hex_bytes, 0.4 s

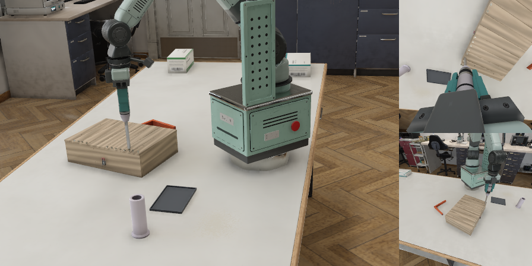R -258 534 1606, 0 100 0, -11 0 99, 32. Camera 772, -2 37 93, 100 5 0

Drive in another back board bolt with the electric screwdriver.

800800838800800800FF8
